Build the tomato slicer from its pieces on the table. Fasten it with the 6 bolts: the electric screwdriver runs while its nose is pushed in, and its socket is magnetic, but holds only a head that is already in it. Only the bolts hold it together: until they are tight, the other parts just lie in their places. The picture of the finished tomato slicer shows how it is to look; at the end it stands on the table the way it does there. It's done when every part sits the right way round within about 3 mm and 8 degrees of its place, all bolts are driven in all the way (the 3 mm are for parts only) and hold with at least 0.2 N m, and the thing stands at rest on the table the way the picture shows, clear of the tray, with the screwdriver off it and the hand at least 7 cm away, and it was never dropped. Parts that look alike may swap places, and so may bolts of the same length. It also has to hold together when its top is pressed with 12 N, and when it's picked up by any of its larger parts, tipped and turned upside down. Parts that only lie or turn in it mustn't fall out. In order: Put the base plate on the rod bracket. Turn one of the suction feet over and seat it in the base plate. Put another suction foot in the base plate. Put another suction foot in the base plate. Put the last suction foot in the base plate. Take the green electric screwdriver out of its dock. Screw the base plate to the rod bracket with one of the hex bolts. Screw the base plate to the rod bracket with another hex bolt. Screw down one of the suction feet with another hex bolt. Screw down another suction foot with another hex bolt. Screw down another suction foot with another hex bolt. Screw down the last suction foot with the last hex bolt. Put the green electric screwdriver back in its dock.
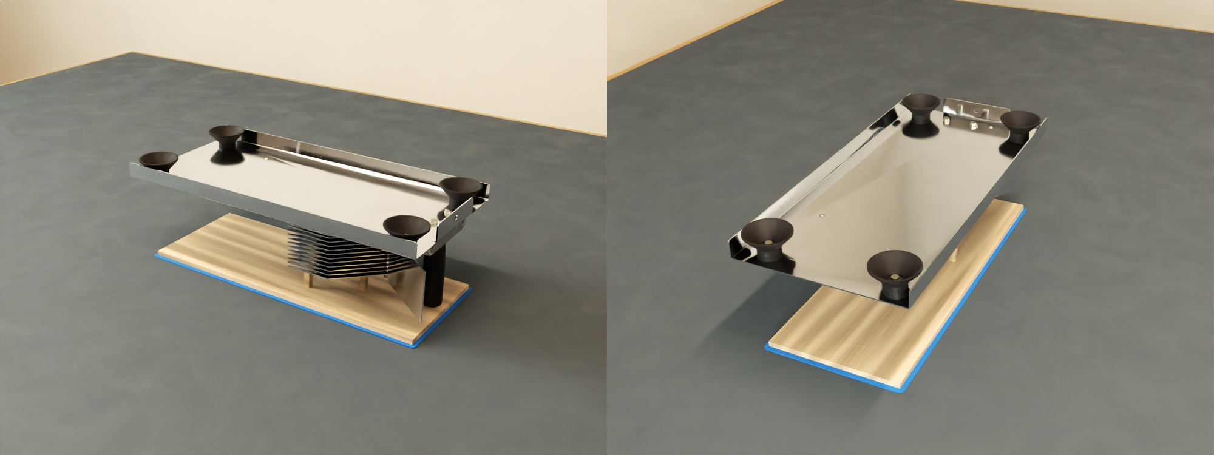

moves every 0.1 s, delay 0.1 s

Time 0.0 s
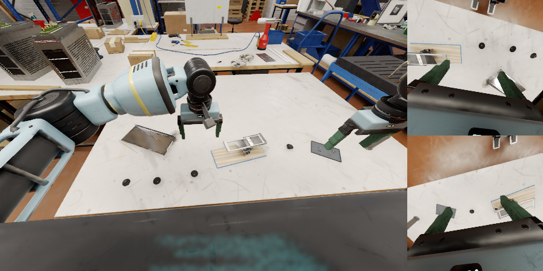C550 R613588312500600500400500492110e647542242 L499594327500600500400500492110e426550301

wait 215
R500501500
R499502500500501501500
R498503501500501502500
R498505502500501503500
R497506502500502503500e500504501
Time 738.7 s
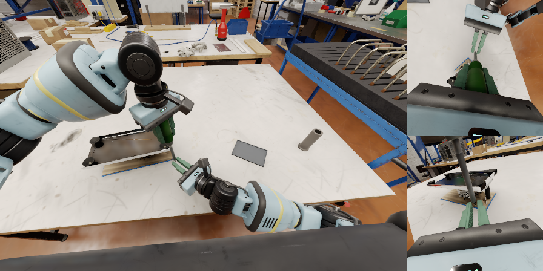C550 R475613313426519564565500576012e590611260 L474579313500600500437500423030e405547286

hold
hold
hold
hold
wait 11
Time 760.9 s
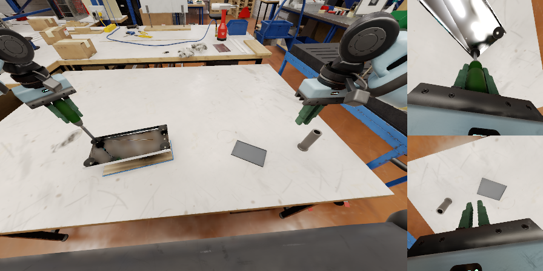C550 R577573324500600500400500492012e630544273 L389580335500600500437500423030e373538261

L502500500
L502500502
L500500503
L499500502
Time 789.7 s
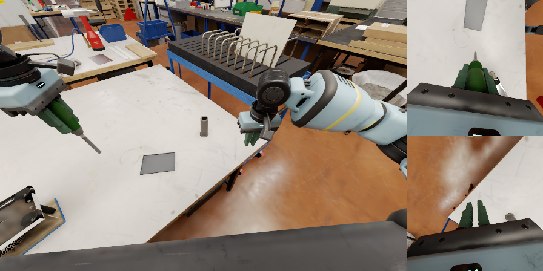C550 R542597322500600500400500492012e608553291 L413565311500600500510500400030e365535249

B506484447
B505486455
B504489465
B503493476
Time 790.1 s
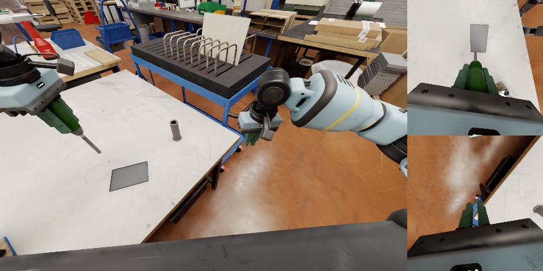C550 R542597322499600500400499492012e611553289 L413565311500600500510500401030e368535253

B502496487
hold
hold
hold
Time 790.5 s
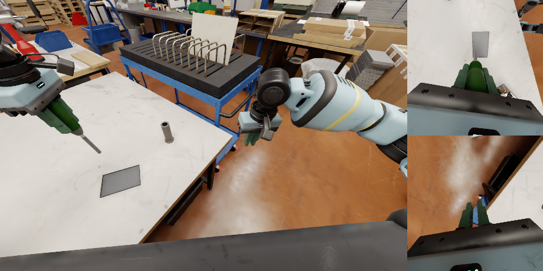C550 R542597322500600500400500492012e612553289 L413565311500600500510500401030e368535253

hold
hold
hold
hold
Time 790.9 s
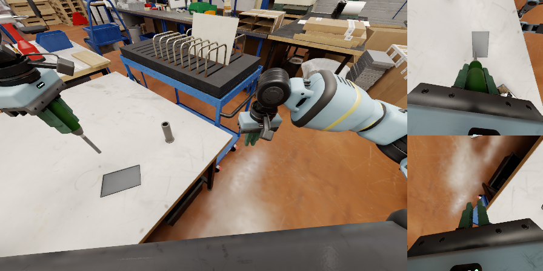C550 R542597322500600500400500492012e611553289 L413565311500600500510500400030e368535253

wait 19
L502499502
L505500505500502500500
L510501511500504500500
L518501520500506500500
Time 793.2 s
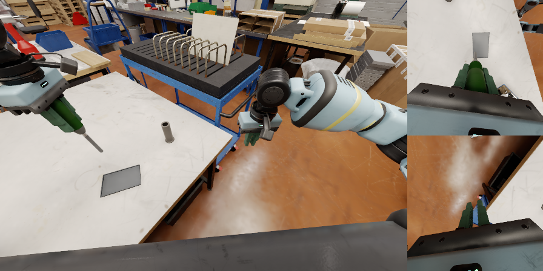C550 R542597322500600500400500492012e612553289 L414565313500600500508500400030e369535254

L525502528500509500500e520490526
L531503532500511500500
L533503535501512500500
L532505536501512500500
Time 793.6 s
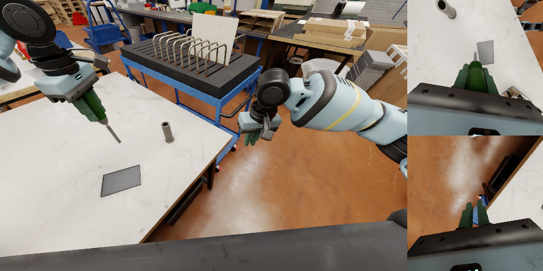C550 R542598322500600500400500492012e611553289 L426567325500600499494499400030e377532265

L532505536501512500500e535496530
L532505536501512500500
L532503536501511500500
L534503536500512500500
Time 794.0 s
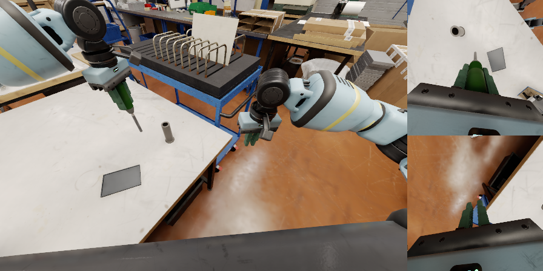C550 R542598322500600500400500492012e611553289 L440569341500600500476500403030e393531279

L533501534500511500500
L530501530501510500500
L523501524501508500500
L514501516501505500500
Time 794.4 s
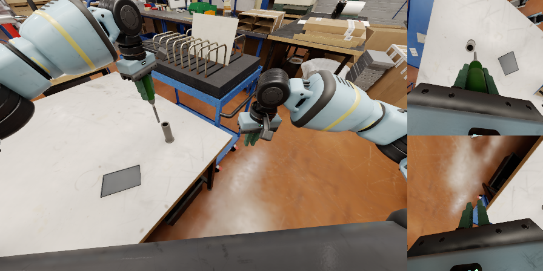C550 R542598322500600500400500492012e611553289 L455570356500600499459500409030e418531290

L507500509501503500500
hold
hold
hold
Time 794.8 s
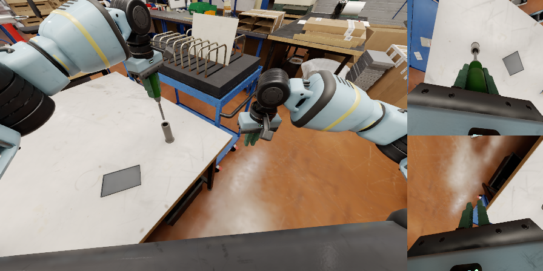C550 R542598322500600500400500492012e611553289 L456571359500600500457500410030e422531291

L500499500
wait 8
L500502500
L500507500
L500516500
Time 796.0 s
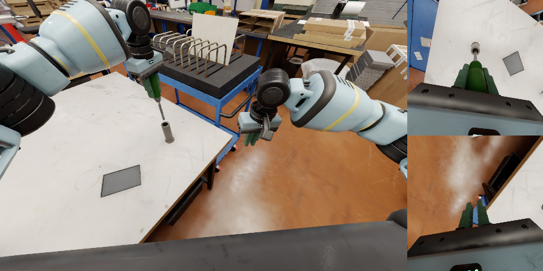C550 R542598322500600500400500492012e611553289 L456572359500600500457500410030e421531291

L501523501
L500530500e495512500
L499533499
L499536499
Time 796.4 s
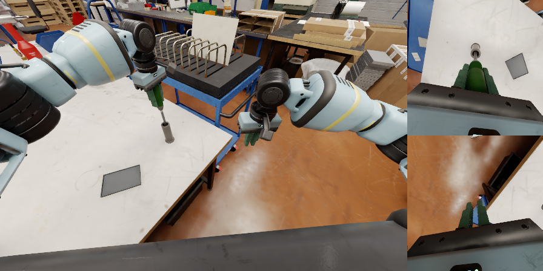C550 R542598322500600500400500492012e611553289 L456583359500600500457500410030e420536292

L500537500
L500533501
L500527501
L500520501
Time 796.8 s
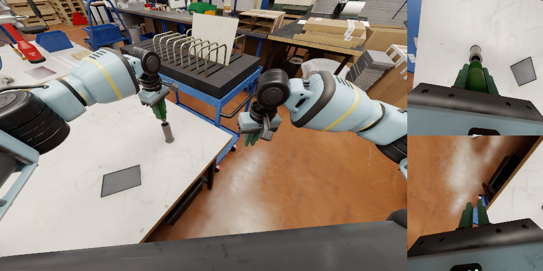C550 R542598322500600500400500492012e611553289 L456599359500600500457500410030e419544292

L500512500
L500505500
hold
hold
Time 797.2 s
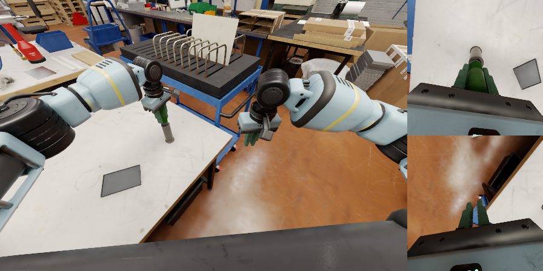C550 R542598322500600500400500492012e611553289 L456604359500600500457500410030e419548292

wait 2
L500500499
L500501499
L500502499
L499502500
L499502500
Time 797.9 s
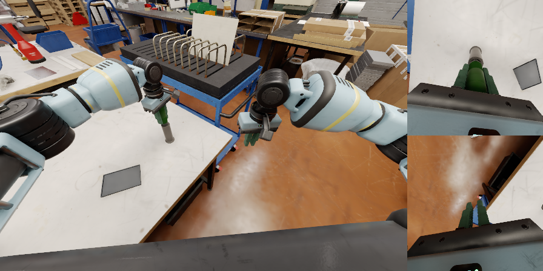C550 R542598322500600500400500492012e611553289 L456604359501600500457500410030e419548291

L500499500
L499499500
hold
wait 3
L499499500500500500526
